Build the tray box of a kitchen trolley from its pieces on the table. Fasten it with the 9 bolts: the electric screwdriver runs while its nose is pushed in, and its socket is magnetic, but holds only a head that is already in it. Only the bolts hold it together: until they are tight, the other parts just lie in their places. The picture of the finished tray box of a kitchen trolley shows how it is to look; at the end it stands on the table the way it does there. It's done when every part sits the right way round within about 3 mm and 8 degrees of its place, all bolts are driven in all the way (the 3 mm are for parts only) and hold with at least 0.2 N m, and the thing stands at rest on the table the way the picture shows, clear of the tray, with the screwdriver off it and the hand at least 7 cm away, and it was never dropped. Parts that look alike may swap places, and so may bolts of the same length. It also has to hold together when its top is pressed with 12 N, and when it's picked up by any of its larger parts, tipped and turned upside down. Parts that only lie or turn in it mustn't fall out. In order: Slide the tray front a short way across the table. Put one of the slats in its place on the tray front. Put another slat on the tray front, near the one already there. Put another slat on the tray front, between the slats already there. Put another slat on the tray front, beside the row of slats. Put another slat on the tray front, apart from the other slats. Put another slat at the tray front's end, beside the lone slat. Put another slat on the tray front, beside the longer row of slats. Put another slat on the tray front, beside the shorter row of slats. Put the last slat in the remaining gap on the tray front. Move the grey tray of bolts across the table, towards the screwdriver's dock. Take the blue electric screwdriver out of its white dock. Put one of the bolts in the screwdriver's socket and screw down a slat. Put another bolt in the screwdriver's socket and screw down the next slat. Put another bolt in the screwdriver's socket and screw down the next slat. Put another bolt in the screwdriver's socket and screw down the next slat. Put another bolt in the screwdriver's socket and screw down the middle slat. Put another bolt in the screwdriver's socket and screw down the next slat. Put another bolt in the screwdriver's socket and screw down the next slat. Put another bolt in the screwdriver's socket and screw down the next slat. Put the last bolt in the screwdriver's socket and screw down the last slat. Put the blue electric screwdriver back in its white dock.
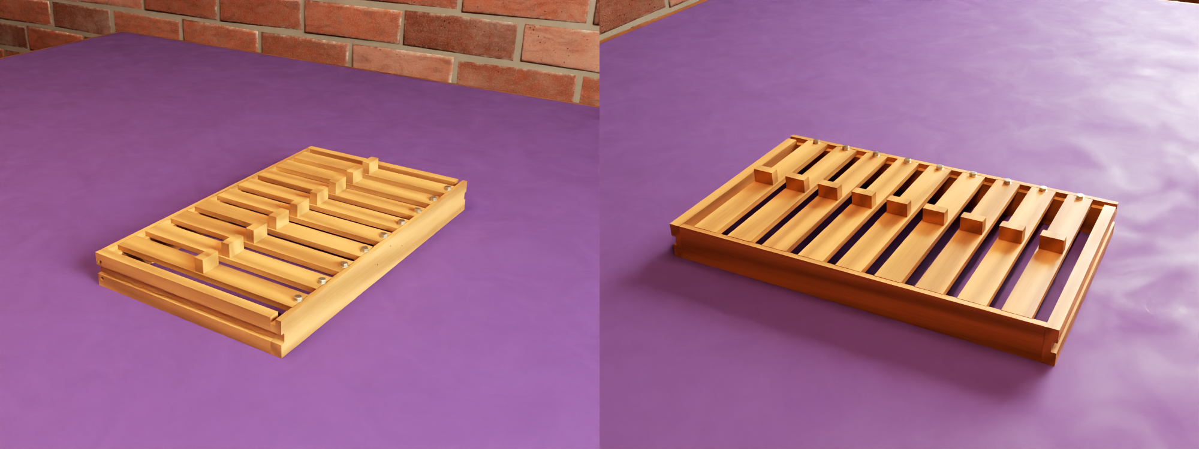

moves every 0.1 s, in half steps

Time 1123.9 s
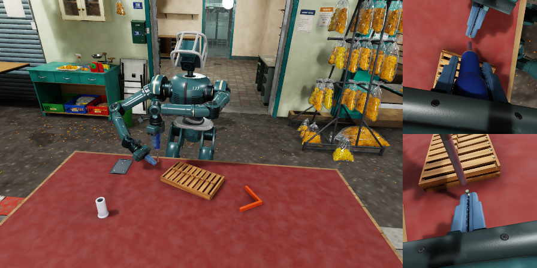C528 R435707541581544462457500410002e360660622 L443674535501600500539500592036e516624549

R517510492
R509504497
hold
hold
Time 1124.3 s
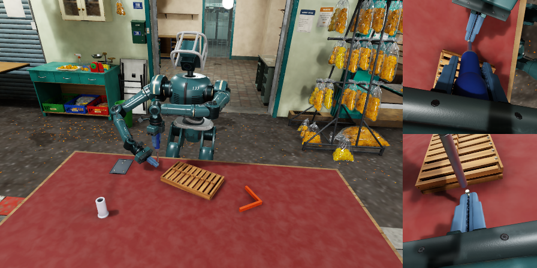C528 R437708540582543462458500409002e362662620 L443674535501600500539500592036e516624549

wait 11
L500500500
L497504501
L497508501
R500498500 L497506501
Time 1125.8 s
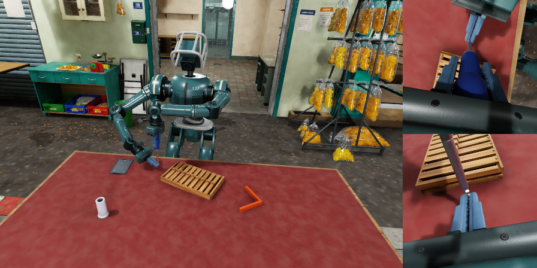C528 R437708540582543462458500409002e362662620 L443675535501600500539500592036e515625549

L497504501
L500502500
L500502500
hold
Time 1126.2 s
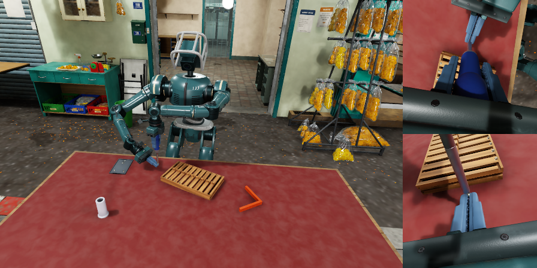C528 R437708540582543462458500409002e362662620 L443676535501600500539500592036e515625549

L500500500
L500500500
L500502500
hold
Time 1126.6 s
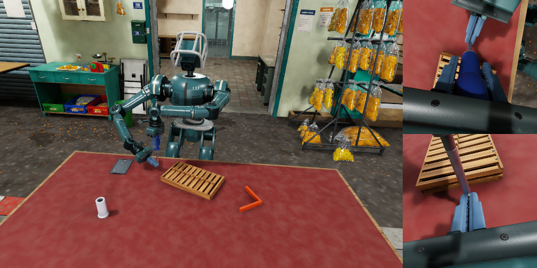C528 R437708540582543462458500409002e362662620 L442676535501600500539500592036e515626549

L500502500
L500502500
R500498500 L500498500
hold
hold
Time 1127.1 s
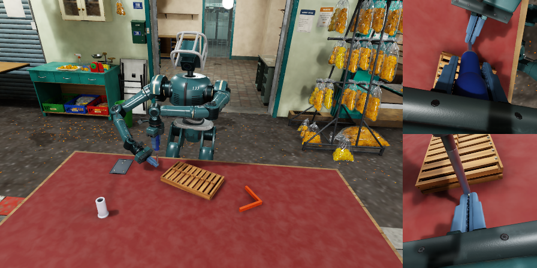C528 R437708540582543462458500409002e362662620 L442676535501600500539500592036e515626549

hold
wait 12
L501500496
hold
L503500502
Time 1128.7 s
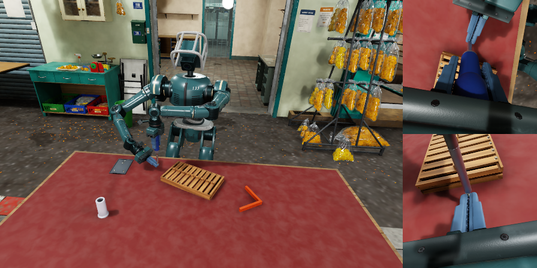C528 R437708540582544462458500409002e362662620 L443676534501600500539500592036e515626549

L503500509
L498500503
L494500498
L499500497
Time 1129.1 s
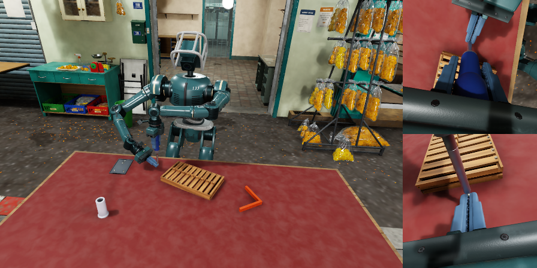C528 R437708540581544462458500409002e362662621 L442677535502600499539500592036e515626549

L504500501
L501500503
L493500503
L496500499
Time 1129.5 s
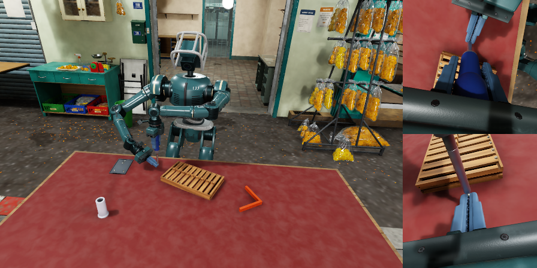C528 R437708540581544462458500409002e362662620 L442677535502600499539500592036e515626549

L502500497
L506500499
L501500503
hold
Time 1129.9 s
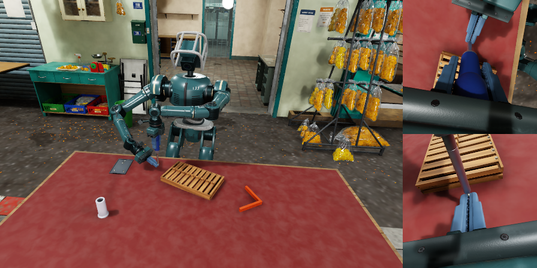C528 R437708540582544462458500409002e362662620 L443677535501600499539500592036e515626549

hold
hold
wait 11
L500500500502488501500
L502500501502472501500
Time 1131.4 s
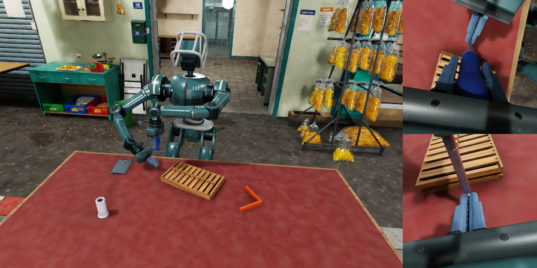C528 R437708540582544462458500409002e362662620 L443676535501600499533500594036e515626549

L502502501502462501500
L500500500500460500500
L499500502500460500500
L497500501500462500500
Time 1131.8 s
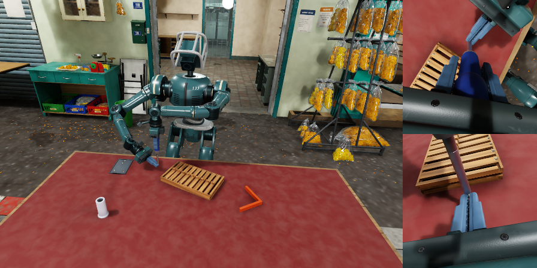C528 R437708540582543462458499409002e362662620 L443677536501600499504501600036e516626549

L497498501502462501500
L497498501502460501500
L500498500500460500500
L500498500500460500500
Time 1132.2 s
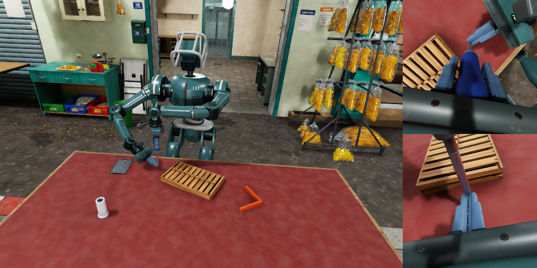C528 R437708540582543462458499409000e362662621 L443677536501600500475501597036e515626549

L502498501500462500500
L502498501502462501500
L500498500502460501500
L500498500500460500500
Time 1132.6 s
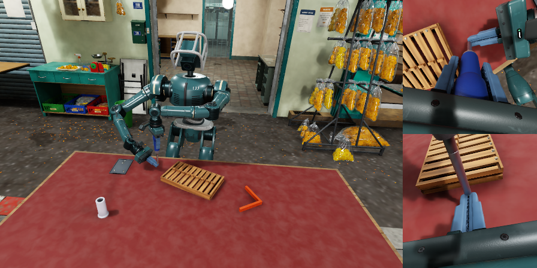C528 R437708540582543462458500409001e362662620 L443677537501600500448500585036e516626549

L500498500500462500500
L500496500500462500500
L502496501500472500500
L502494501
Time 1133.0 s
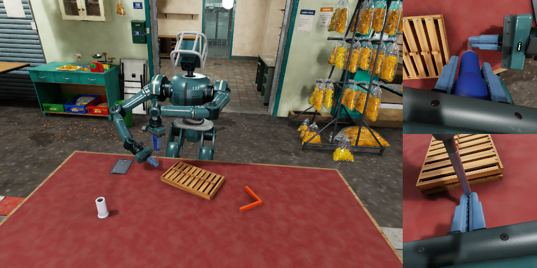C528 R437708540582543462458499409002e362662620 L443677537501600500430501571036e516626549

hold
hold
L500496500
hold
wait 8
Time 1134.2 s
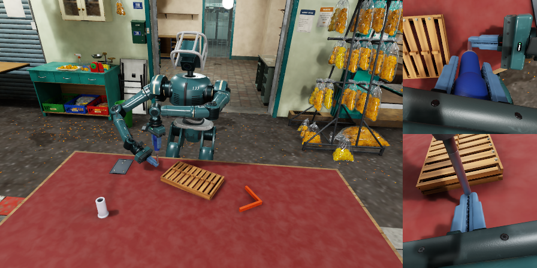C528 R437708540582543462458499409002e362662621 L443677537501600500430500571036e516626549

R499504502502500501514 L500498500
R499504502502500501508 L499500502
L499502502
hold
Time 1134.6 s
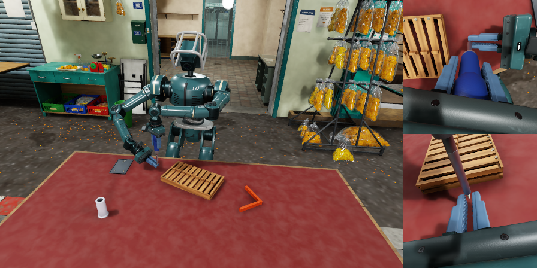C528 R437708540582544462458500409010e362662620 L443677538501600500430500571036e516626549

L500498500
L502492501
L502484501
L501478498
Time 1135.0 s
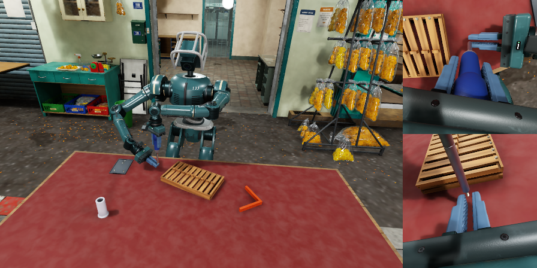C528 R437708540582544462458500409010e362662620 L443675538501600500430500571036e516625549

L505478493
L512484486
R504496498500500500491 L528488473
R509488497 L545490458
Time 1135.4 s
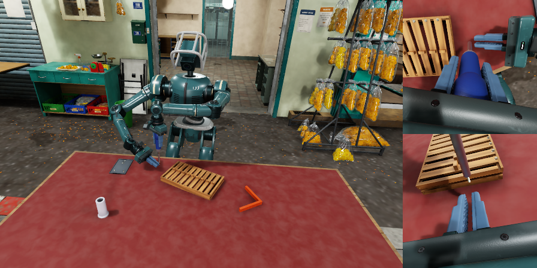C528 R437708540582544462458500409004e362662620 L447672533501600500430500571036e518623548

R523482494501502503500 L560494444
R538480487502504504500 L570498436
R555480479503506507500 L576500431
R570484472506508509500 L576500428
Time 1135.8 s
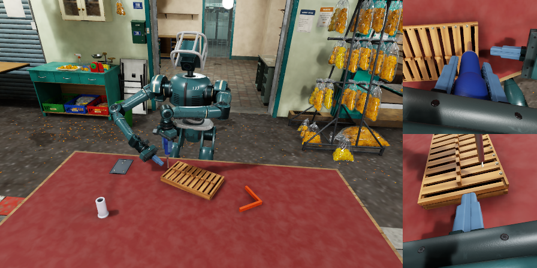C528 R447703536578547460455500411000e363658614 L462672519501600501430500571036e529623546

R579488469506510509500 L572500430
R584492470506510509500 L569500434
R581496473504508508500 L564500442
R566496475504506508500e587372390 L553502454
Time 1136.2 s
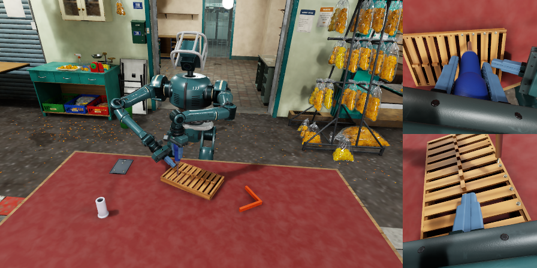C528 R465701530573553457450500414000e373640592 L477672506501600501430500571036e537624546

R551496479505506506500 L544506464
R549498478504508508500 L537510470
R557502476504508508500 L530518474
R561502474503508509500 L521522480
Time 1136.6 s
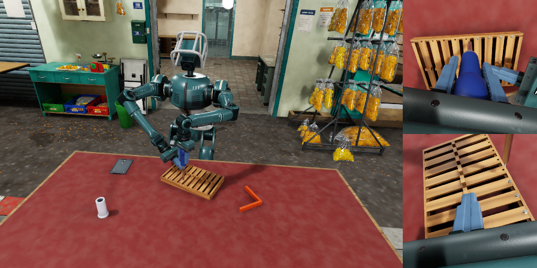C528 R477701525568558455445500416000e394621576 L484676500501600501430500571036e541625546

R551508482504508508500 L510518490
R537510489 L501510498
R518510495
R506508499
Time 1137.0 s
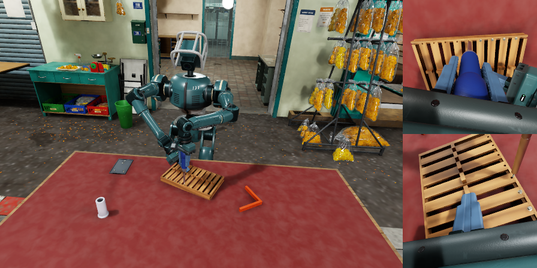C528 R484703523565561454443500418000e407617572 L485678499501600501430500571036e541626546

R502504501 L500498500
hold
hold
hold
hold
hold
hold
R500500500
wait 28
L503500499
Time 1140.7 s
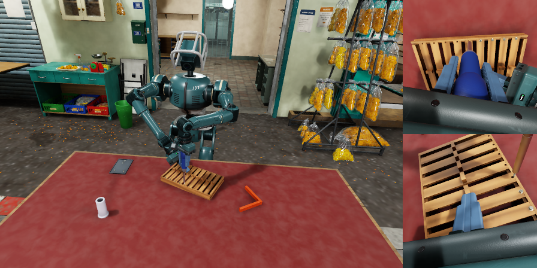C528 R484703523565561454443500418000e407618572 L485678499501600501430500571036e541626546

L504502498
L504504498
L503506499
L502506501
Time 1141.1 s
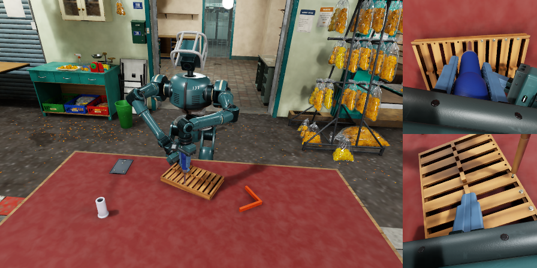C528 R484703523565561454443500418000e407618572 L485680499501600501430500571036e542627546

hold
L500502500
hold
L500500500
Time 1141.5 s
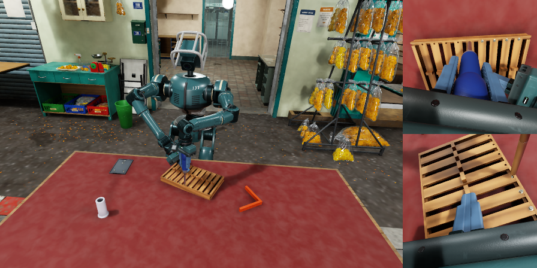C528 R484703523565561454443500418000e407618572 L485680499501600501430500571036e542627546

L500500500
hold
L500502500
hold
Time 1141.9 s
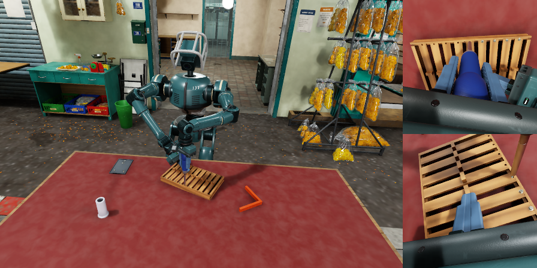C528 R484703523565561454443500418000e407618572 L485681499501600501430500571036e542627546

L499502502
hold
L500500500
L500500500
L500502500
L500504500
L500506500
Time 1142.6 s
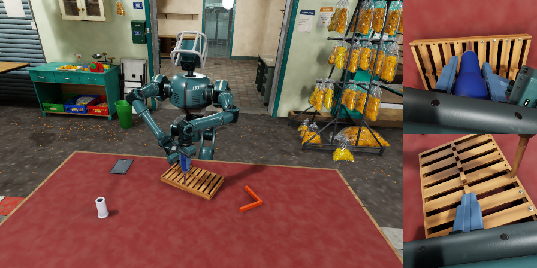C528 R484703523565561454443500418000e407618572 L485682499501600500430501571036e542628546

L500498500
hold
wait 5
L503500499
L504502498
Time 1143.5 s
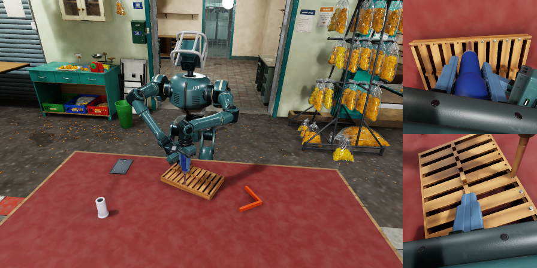C528 R484703523565561454443500418000e407618572 L485681499501600501430500571036e542628546

L503504499
L498504503
L494504505
L492504504
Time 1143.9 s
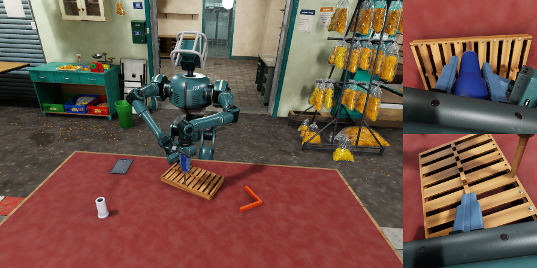C528 R484703523565561454443500418000e407618572 L485681499501600500430501571036e542628546

L494504501
L499502497
L504502498
L507502497
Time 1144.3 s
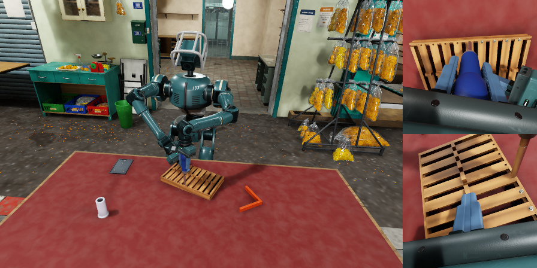C528 R484703523565561454443500418000e407618572 L485682499501600501430500571036e541628546

L504502501
L502502504
L498502506
L494502505
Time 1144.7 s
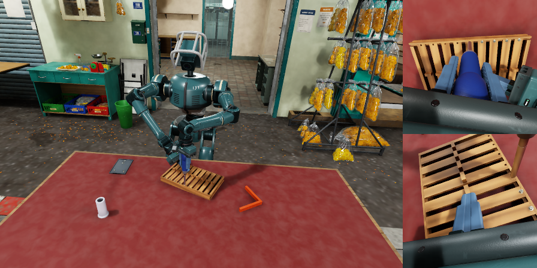C528 R484703523565561454443500418000e407618572 L485682499500600500430501571036e543628546

L496502502
L501502498
hold
hold
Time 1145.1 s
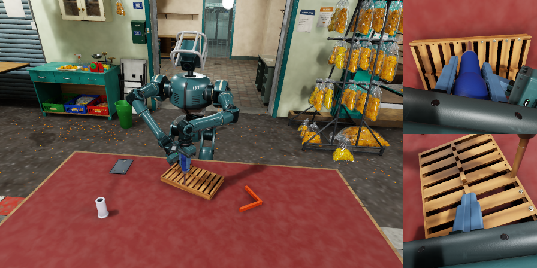C528 R484703523565561454443500418000e407618572 L485682499501600500430500571036e542628546

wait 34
L500504500
L500510500
L500512500
L500512500
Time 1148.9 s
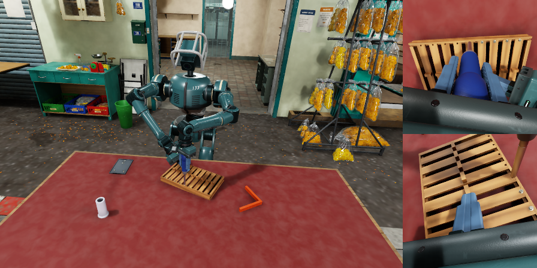C528 R484703523565561454443500418000e407618572 L485682499501600500430500571036e542628546

L500512500
L500514500
hold
L500514500
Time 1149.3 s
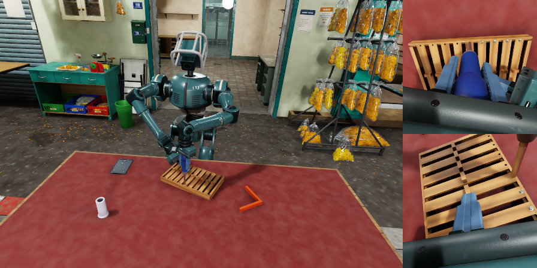C528 R484703523565560454443500418000e407618572 L485683499501600500430501571036e542628546

hold
hold
L500516500
hold
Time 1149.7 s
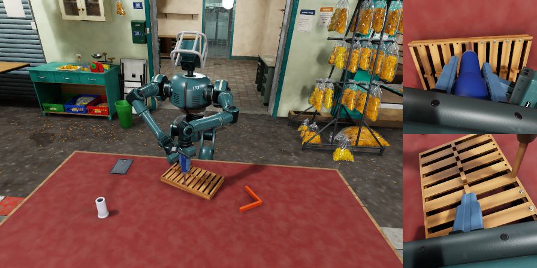C528 R484703523565560454443500418000e407618572 L485683499501600500430501571036e542629546

hold
hold
hold
hold
